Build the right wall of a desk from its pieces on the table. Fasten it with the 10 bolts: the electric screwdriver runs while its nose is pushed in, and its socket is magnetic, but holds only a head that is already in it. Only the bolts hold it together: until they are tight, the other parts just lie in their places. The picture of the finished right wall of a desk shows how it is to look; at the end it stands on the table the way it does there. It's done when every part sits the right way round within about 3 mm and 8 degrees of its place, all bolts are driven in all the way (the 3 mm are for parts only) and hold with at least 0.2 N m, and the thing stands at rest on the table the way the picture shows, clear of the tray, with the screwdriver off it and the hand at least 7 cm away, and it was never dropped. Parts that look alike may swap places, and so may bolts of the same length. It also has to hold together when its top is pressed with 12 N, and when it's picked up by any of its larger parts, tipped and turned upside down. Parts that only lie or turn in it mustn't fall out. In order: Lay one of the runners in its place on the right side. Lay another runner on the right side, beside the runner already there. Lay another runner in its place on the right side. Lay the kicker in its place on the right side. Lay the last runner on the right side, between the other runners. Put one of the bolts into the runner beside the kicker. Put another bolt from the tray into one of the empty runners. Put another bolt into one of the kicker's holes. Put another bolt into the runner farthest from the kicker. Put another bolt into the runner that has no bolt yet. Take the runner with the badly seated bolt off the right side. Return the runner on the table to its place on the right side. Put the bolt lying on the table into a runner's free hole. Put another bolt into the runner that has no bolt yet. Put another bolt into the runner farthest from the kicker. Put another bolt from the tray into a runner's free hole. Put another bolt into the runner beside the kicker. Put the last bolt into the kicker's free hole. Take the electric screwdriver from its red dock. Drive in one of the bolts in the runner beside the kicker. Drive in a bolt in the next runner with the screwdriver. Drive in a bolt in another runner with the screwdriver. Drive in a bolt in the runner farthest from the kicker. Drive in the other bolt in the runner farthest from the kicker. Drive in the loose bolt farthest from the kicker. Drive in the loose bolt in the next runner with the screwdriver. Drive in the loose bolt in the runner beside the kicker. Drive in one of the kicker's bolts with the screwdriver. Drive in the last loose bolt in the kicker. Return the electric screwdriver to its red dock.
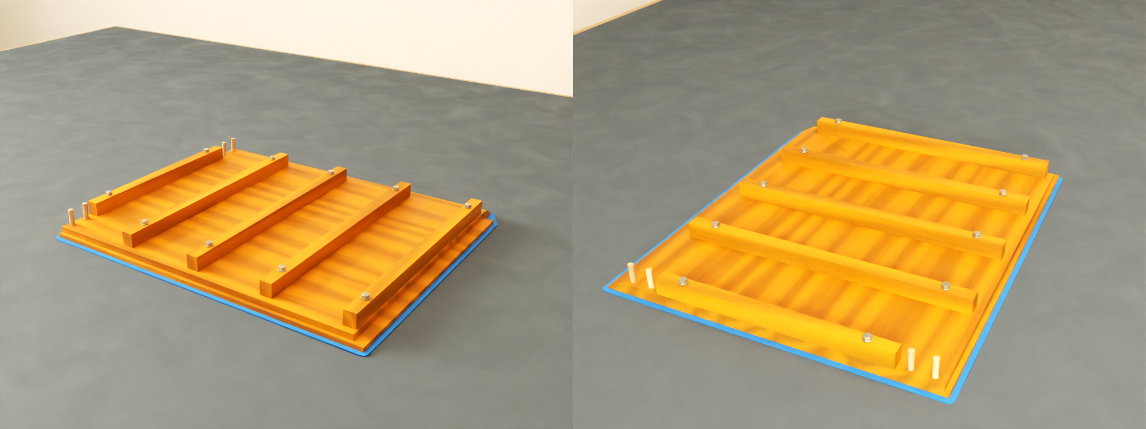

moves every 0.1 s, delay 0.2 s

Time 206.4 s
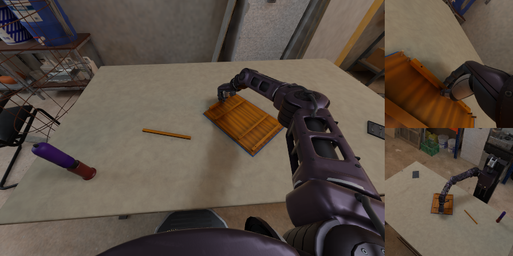C553 R542621389502600502435499576007t513526605i518545606m503546605r490545602l476541592e571564308 E496553

hold
hold
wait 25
R499500499501501499500
R499502498501501498500
R499502499
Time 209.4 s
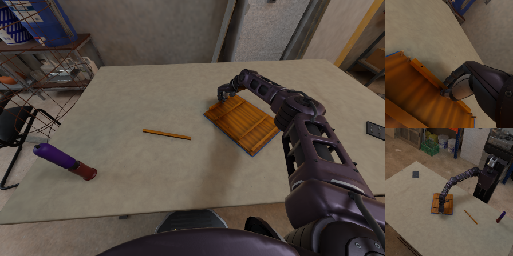C553 R543622389502600502435499576007t513526605i518545606m503546605r490545602l476541592e572565307 E496553

R499502499
hold
hold
hold
hold
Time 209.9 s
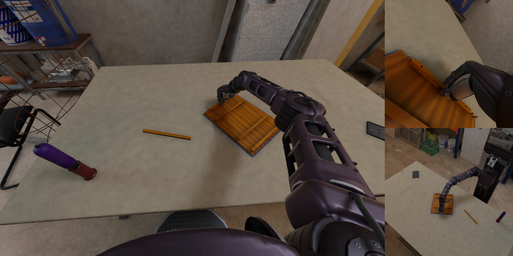C553 R542623389503600503436500577007t513526605i518545606m503546605r490545602l476541592e572566307 E496553

Re501509498
hold
hold
hold
hold
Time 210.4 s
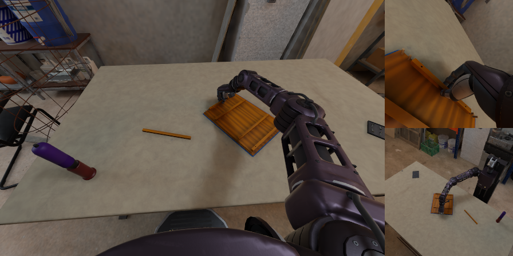C553 R542622389503600503436500577008t513526605i518546606m503546605r490545602l476541592e572567307 E496553

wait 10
Rt500504499i500497499
Rt500501500i500499500
Rt500498500i500502500m500502500r500502500l500502500
Rt500497500i500503500m500503500r500503500l500503500
hold
hold
Rt500496499i500509499m500507500r500509500l500514500
R500498499t500499499m500507500
R500496499t500498499i500508499m500508500r500508500
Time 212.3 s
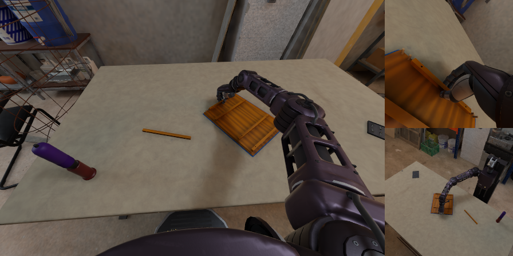C553 R542622388503600503436500577018t512522605i518552606m503552605r490552602l476549592e572567307 E496553

R500492499t500499500r500504500l501507500
R499488499t500498500i500503500m500503500r500503500l500505500
R499483499l500504500
R499481499m500501500r500502500
R499484499m500501500
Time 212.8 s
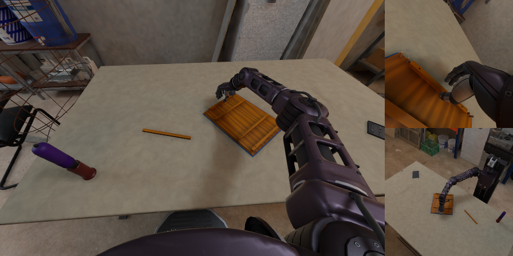C553 R543617389503600503436500577026t512520604i518558605m503558605r490559602l477560592e573565307 E496553

R499488499
hold
hold
hold
hold
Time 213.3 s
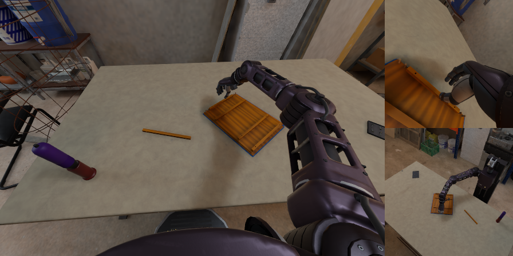C553 R543612389503600503436500577027t512520604i518559605m503559605r490560602l476561592e574562307 E496553

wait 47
R498496498
R496493497501501500500t500499500i499501500m500501500r500501500l500501500
R491492493500504500500
R485492487500506500500t500498500i500502500m500502500r500502500l500502500
R475493482500508500500t500498500
R468494477500511501500t500497500i500503500m500503500r500502500l500503500
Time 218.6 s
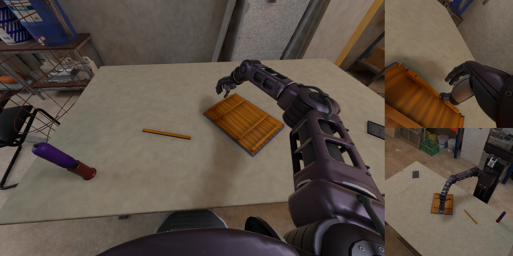C553 R540610387503600503439500579028t512519604i517560605m503560605r490561602l476562592e577560305 E496553

R464495473499513501500m500502500e504488498
R463496471499514501500t500498500i500502500m500502500r500502500
R462498471500514501500l501501500
R463500472500514501500
R462499471499514501500
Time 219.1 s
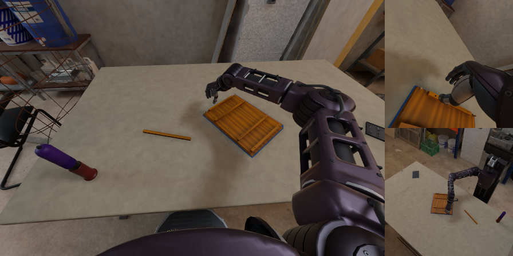C553 R520610372503600502460499591035t512516604i518563605m503563605r490563602l477565592e579558305 E496553

R461500470499514501500e480500510
R461502471500514501500
R463503473500514501500e470492512
R461504472499514501500e463481513
R461505472499514501500e456476512
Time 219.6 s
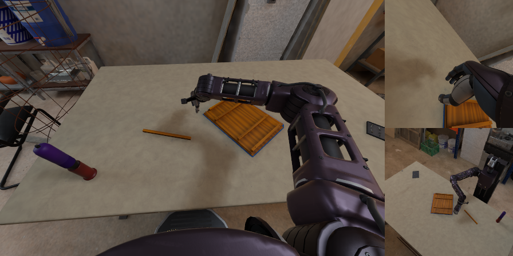C553 R502609359502600501482499598035t512516604i518563605m503563605r490564602l477565592e567556310 E496553

R461506471500514501500e452477509
R463506470500514501500e449478505
R466508472500513500500e450483501
R470509477500512500500e453487497
R476510482500509501500e461491495
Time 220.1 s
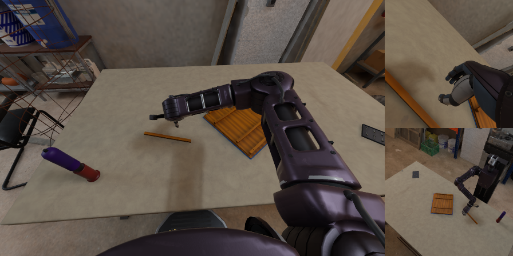C553 R482621344500600501508499600035t512516604i518563605m503563605r490564602l477565592e542553315 E496553

R483510487500506501500e471495494
R490508492500503500500
R496507495500501500500
hold
hold
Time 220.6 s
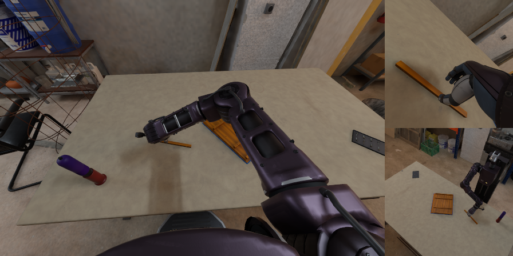C553 R473636337500600501521499598035t512516604i518563605m503563605r490564602l477565592e529561314 E496553

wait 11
R499500499
hold
R499501497
R499503492
R498506488
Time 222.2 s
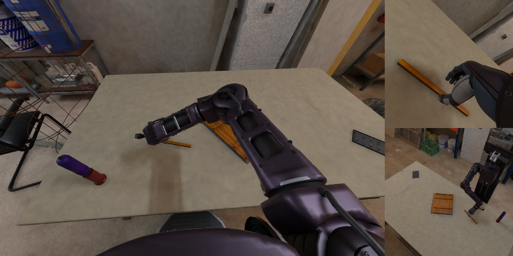C553 R472636337500600501521499598035t512516604i518563605m503563605r490564602l477565592e528561313 E496553

R496508487
R496508490
R497508495
R499507499
R500505500
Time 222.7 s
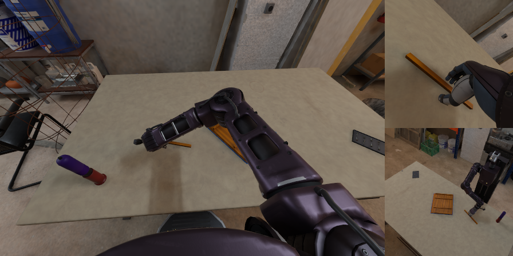C553 R471640332500600501521499598035t512516604i518563605m503563605r490564602l477565592e526564313 E496553

R500503500
R501502501
R501502502
R502502503
R502503504i500502501e504506500
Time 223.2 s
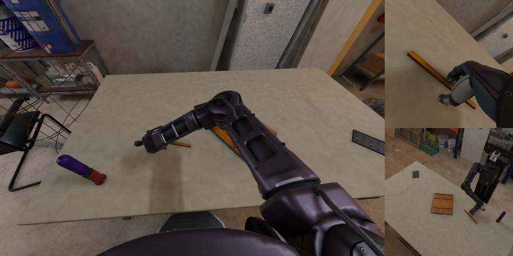C553 R471641333500600501521499598034t512516604i518562605m503563605r490564602l477565592e526566313 E496553

R502504504m500502501
R501504502
R501504502i500499500m500503502
R500502502m500500501
R500501503i500498499
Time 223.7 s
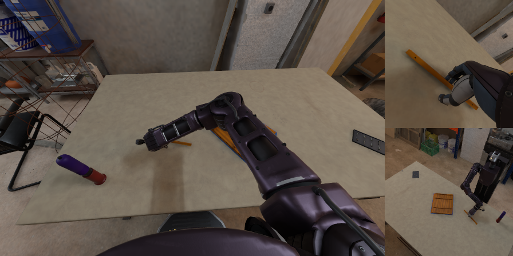C553 R472642334500600501521499598037t512516604i518565606m503565605r490564602l477565592e528567312 E496553

R500500505t501505499i500495499m500498499r500494500l500494500
R501499507t501508499i500494499m500497499
R502499506t501509499m500497499r500497500l500497500e500495501
R501500505t501508499i500496499m500497499
R500500503t500507498i500496499m500496499
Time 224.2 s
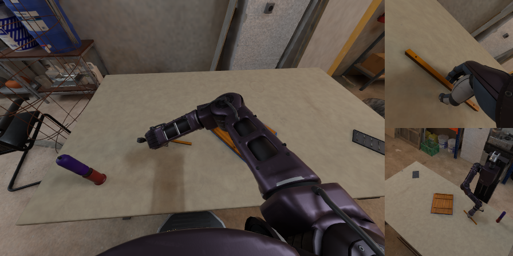C553 R472643337500600500521500598028t513521604i518560605m504563605r490559602l477560592e528566313 E496553

Rt500507498i500495499m500496499
Rt500507499i499495500
Rt499491503i500504502m500500501
Rt499489503
Ri500505501
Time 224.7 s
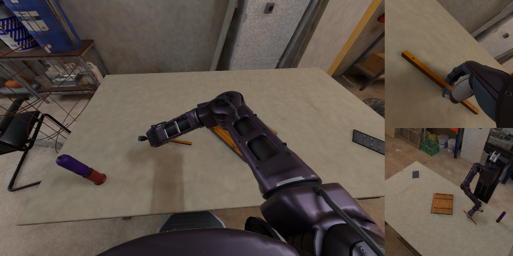C553 R473643339500600501521499598012t513531602i517554604m504558604r490560602l477561592e528566313 E496553

hold
hold
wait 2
R499500500
R499500501
R500500501
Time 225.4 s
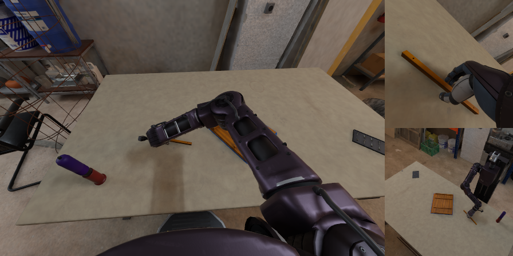C553 R473643339500600501521499598027t512520605i517559606m504559605r490560602l477561592e528566313 E496553

R501501501
R501501501
R500500501
hold
hold
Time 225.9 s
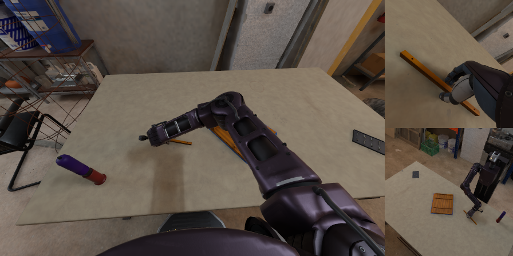C553 R473643340500600501521499598027t512520605i517559606m504559605r490560602l477561592e528566313 E496553

Rt500506500i500494500m500495500r500494500l500495500
hold
Rt500506500i500494500m500495500r500494500l500495500
Rt500505500i500494500m500495500r500494500l500495500
Rt500504500i500494500m500495500r500494500l500495500
Rt500505500i500494500m500495500r500494500l500495500
